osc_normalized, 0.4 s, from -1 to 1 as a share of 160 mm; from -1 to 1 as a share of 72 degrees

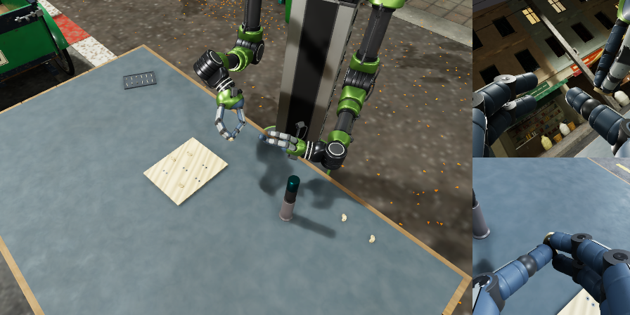R 566 -75 223, 78 40 -48, 56 -80 23, 0, tips 0 -8 144, 12 8 146, -12 8 146. L 541 38 238, 50 -66 56, -28 -73 -62, 26, tips 0 22 146, 12 -21 147, -12 -21 146. Base. Camera 1196 257 992, -56 -28 -78, -44 90 0

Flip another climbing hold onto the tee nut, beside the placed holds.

[0.005, -0.070, -0.068, -0.167, -0.200, 0.105, 1.00, 0.000, 0.000, 0.000, 0.000, 0.000, 0.000, 0.000, 0.000, 0.000, 0.000, 0.000, 0.000, 0.000, 0.000, 0.000, 0.59, 0.000, 0.000, 0.000, 0.000, 0.000, 0.000, 0.000, 0.000, 0.000, 0.000, 0.000, 0.000]
